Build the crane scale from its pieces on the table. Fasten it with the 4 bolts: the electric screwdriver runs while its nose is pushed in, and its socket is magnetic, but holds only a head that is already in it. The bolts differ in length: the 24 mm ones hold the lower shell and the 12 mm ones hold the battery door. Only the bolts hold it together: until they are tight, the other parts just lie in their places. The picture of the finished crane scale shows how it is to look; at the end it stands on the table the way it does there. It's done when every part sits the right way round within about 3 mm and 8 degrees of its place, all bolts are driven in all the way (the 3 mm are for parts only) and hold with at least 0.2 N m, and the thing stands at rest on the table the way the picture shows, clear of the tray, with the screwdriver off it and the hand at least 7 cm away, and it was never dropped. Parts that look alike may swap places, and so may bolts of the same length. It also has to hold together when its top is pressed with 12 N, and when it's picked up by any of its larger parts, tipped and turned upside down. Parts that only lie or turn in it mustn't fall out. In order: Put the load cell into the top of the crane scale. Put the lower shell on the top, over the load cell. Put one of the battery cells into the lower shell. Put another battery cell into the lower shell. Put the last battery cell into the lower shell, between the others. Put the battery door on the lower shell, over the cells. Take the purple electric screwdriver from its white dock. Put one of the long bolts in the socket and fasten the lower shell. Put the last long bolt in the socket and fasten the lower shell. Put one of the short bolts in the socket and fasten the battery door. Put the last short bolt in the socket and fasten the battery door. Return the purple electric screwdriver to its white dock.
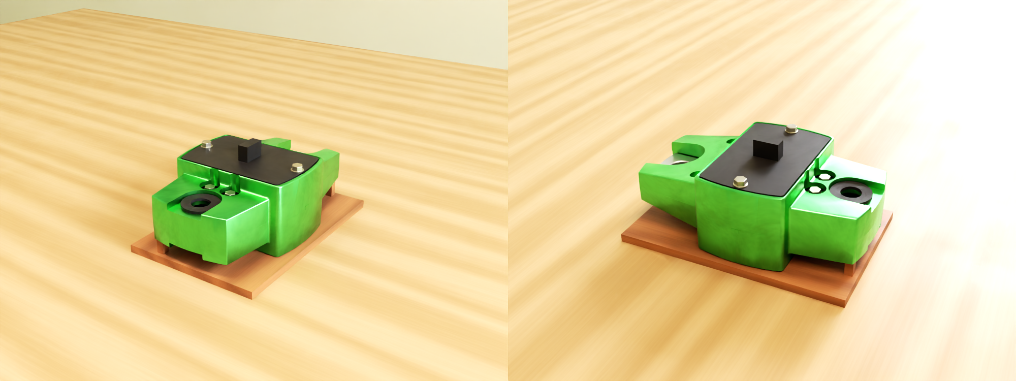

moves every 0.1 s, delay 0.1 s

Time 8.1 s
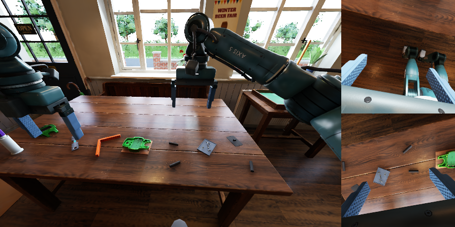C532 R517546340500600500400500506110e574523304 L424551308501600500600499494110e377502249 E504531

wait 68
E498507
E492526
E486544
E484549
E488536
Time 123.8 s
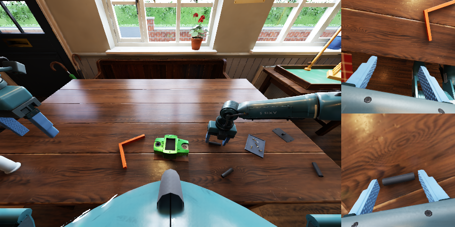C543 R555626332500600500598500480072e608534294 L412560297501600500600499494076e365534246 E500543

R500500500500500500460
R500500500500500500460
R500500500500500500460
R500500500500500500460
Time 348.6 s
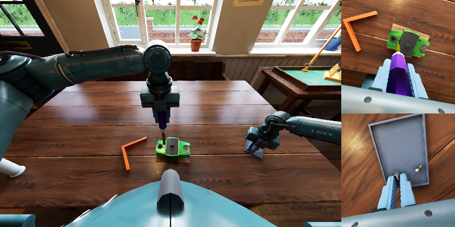C543 R601633326500600500584500445010e628541266 L491575323501600500600499503028e418528309 E500543

R500500500
hold
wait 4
R500500500500500500503
R500500500500500500503
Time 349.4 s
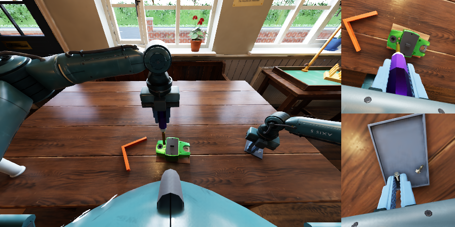C543 R601633326500600500584500445010e628541266 L491575323501600500600499503028e418528309 E500543

R500499499500500500496
hold
hold
R501500502
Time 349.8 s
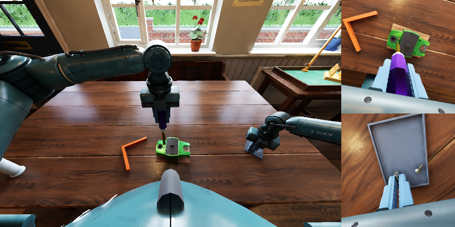C543 R601632326500600500584500445006e628541266 L491575323501600500600499503028e418528309 E500543

R502500503
hold
R501500501500500500494
hold
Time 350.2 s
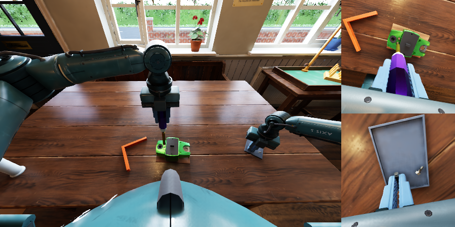C543 R601633327500600500584500445004e628541267 L491575323501600500600499503028e418528309 E500543

R500500500
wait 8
R500499500 L500498500
R500495500 L498494503
R499488499 L495487507
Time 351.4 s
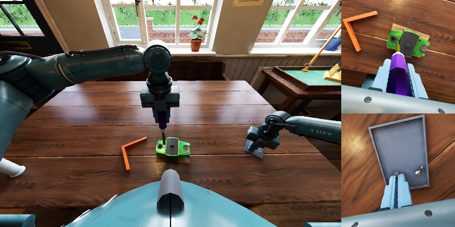C543 R601632327500600500584500445003e628541267 L491575323500600500600500503028e418528309 E500543

R496476500501498501500 L491477513
R489467502501494504500 L488468517
R473467504503484510500 L486463520
R457474504505475516500 L486466520
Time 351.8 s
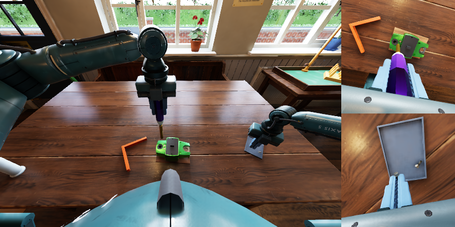C543 R599624327498600501586503449003e629539264 L488566328501600500600499502028e416524308 E500543

R446483504506469520500 L489478516
R441490504507467521500 L493491511
R439494504508466522500e493503517
R438495504509466522500 L499500502
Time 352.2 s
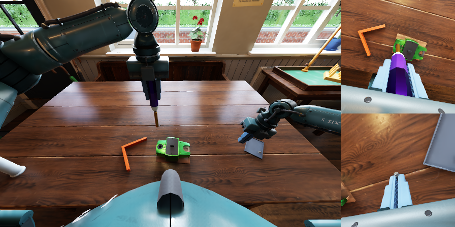C543 R579616329472596503595528487003e629539265 L484557334501600500600499502028e416521307 E500543

R441494503510468522500
R441494502512469522500
R443492503515471523500
R443491504517473523500
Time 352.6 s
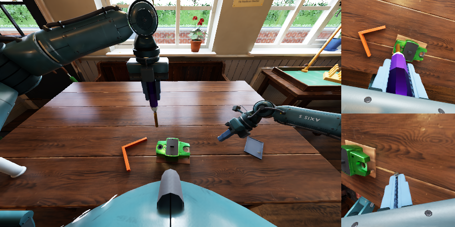C543 R551614330441581494572556540003e623546275 L483558335501600500600499502028e415521307 E500543

R443490504519475523500e485520520
R442491503521476524500
R443491503524478525500
R443490503525481526500
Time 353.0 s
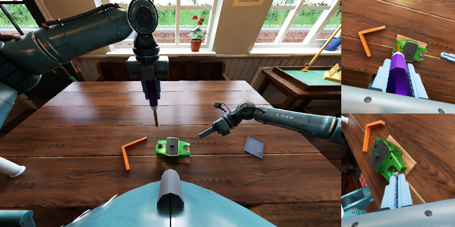C543 R527609331420559488531557576003e616555283 L483557335501600500600499502028e416521307 E500543

R443490502526482527500
R444491502526483527500
R446492502526484527500
R449492501524485525500e456536514
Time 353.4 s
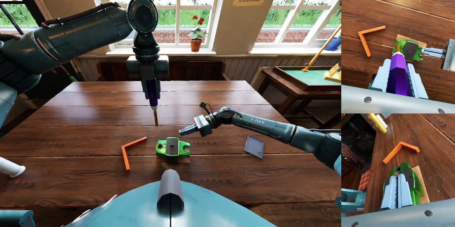C543 R507605332408534484496534594003e607568288 L483557335501600500600499502028e416521307 E500543

R455493499519489519500
R461493497514492513500
R473495497507496507500
R483497497
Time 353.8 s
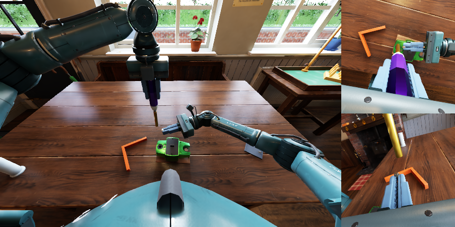C543 R488602332404513474474503596003e590580293 L483557335501600500600499502028e416521307 E500543

R492499498
R497500498501500500500
hold
hold
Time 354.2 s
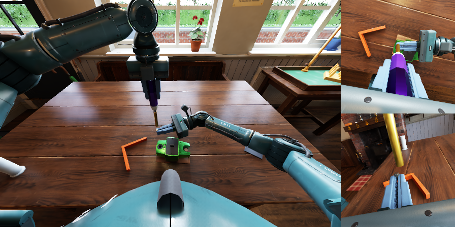C543 R483602331404511473473500596003e587581293 L483557335501600500600499502028e416521307 E500543

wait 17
L500500499
L500501496
L500503494
L500504493
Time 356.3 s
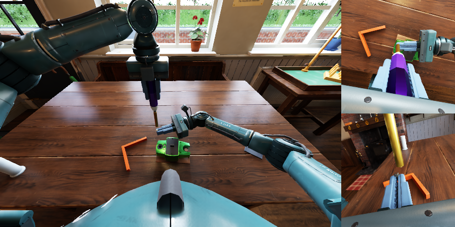C543 R483602331404511473473500596003e587581293 L483558334501600500600499502028e415521307 E500543

L500505494
R500499500 L500504496
L500504498
L500504500
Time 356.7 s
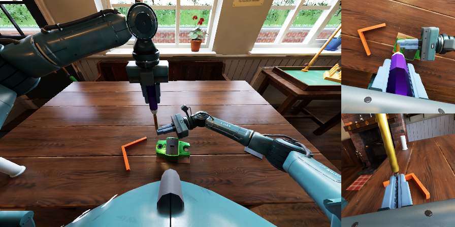C543 R483602331404511473472500596003e587581293 L483560332501600500600499502028e414522307 E500543

L501504501
L501505501
L501506500
L500507499
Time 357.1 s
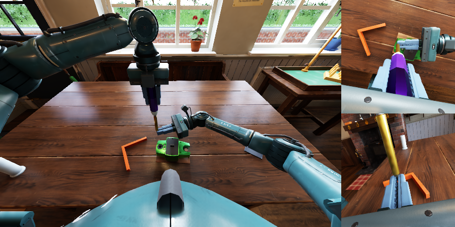C543 R483602331404512473473500596003e587581293 L484561332500600500600500502028e414523307 E500543

L500506499
L500505499
L500502500
L500499500
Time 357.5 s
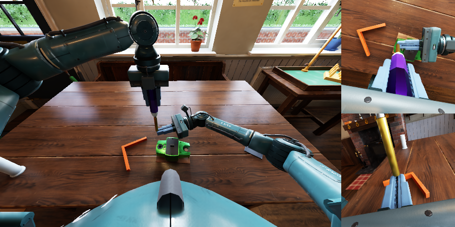C543 R483602331405512473473500596003e587581293 L484562332500600500600500503028e414524307 E500543

L500498500
hold
R500499500
hold
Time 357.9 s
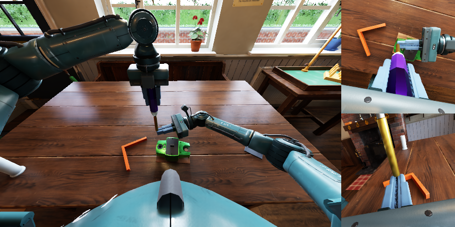C543 R483602331404511473473500596002e587581293 L483562332500600500600500503028e414523307 E500543

hold
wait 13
L500500500
L500499500
hold
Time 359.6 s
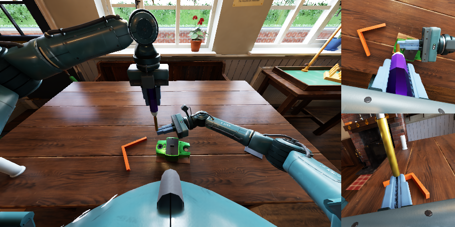C543 R483602331404511473473500596002e587581294 L483562332500600500600500503028e414523307 E500543

L500498500
R500500500500500500514
R500501500500500500512
hold
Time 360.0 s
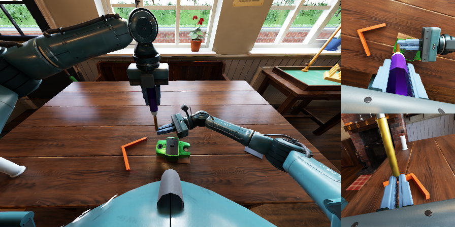C543 R483601331404511473473500596014e587581294 L483561332501600500600499502028e414523307 E500543

hold
R501500500
R505500501
R512499502 L501499500
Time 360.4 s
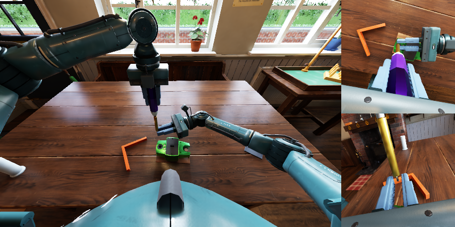C543 R483602331404511473472500596014e587581294 L483561332501600500600499502028e414523307 E500543

R525499504500500498500 L504500499501500500500
R538499504501500495500 L508503498502500500500e504497501
R549502502503501489500 L515507495504500500500
R554505498503501484500e540471489 L523510493506500500500
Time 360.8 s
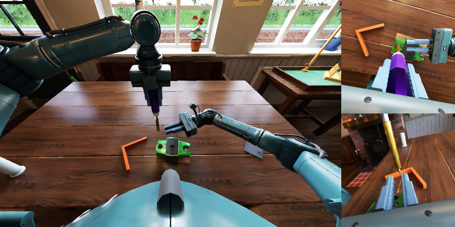C543 R498602333405519474473500596014e597576291 L487563331501600503600499503028e416523308 E500543

R556507496504501481500 L530513491508501500500
R555507497504501480500 L533515491509501500500
R555507496504501480500 L528518492508500500500
R556507495504501481500 L519518494505500500500
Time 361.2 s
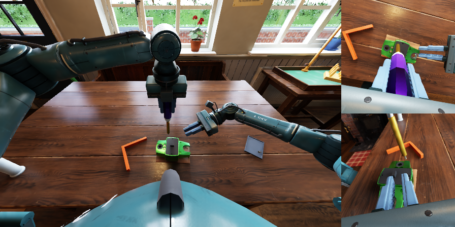C543 R521604332414546478476502597014e612563285 L499570328500599515600500502028e425524310 E500543

R556507494504501481500 L509515497503500499500
R556506495504501480500 L504510498
R556505495504501480500e519475481 L501505499
R557505495504501480500
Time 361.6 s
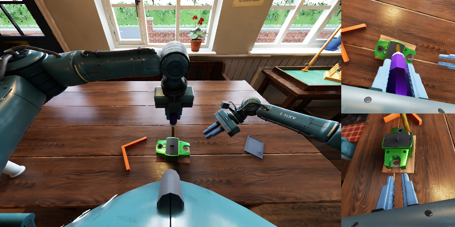C543 R544607329429569483478502598014e621554276 L501575327501598517600499502028e426526311 E500543

R558505494504501480500
R558505494504501480500
R559505496504501481500
R560504497504501481500
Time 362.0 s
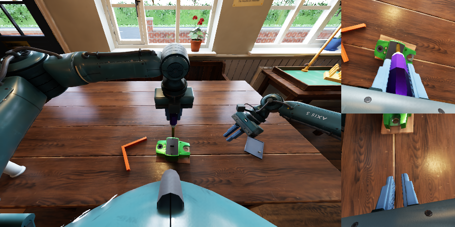C543 R568609327451586489481502598014e627547267 L501575327501598517600499502028e426526311 E500543

R560504496504501480500
R559503495504501480500
R558503495504501480500
R558504496504501481500
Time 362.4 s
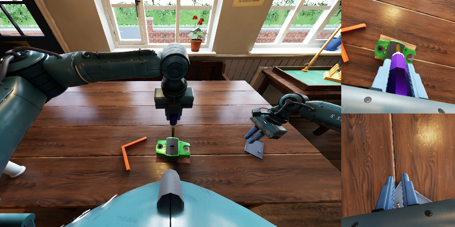C543 R593610326477597495483501598014e630544259 L501575327501598517600499502028e426526311 E500543

R554509497504501482500
R546515497503501485500
R530523498502500490500
R517528499501500494500
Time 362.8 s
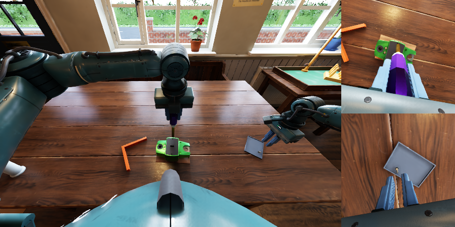C543 R612616325497600499484500599014e632543254 L501575327501598517600499502028e426526311 E500543

R506525499
R501518500
R500509500
hold
